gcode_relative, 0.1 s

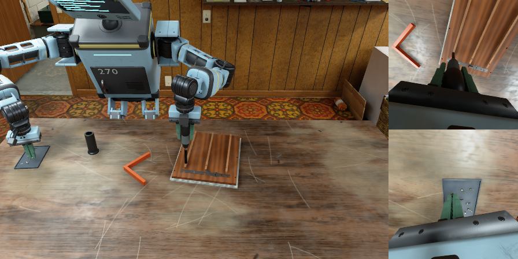R 526 -297 799, 0 1 -100, 30 -95 -1, 2. L 561 342 925, -1 -1 -100, 9 100 -1, 36. Base. Camera 1488 387 1587, -83 -1 -56, -1 100 0

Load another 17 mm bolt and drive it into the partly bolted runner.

T1 G91 G1 X0.0 Y0.0 Z0.0 A0.0 B0.0 C0.0 S0.0
T2 G91 G1 X-0.4 Y-0.7 Z0.5 A0.0 B0.0 C0.0 S0.1
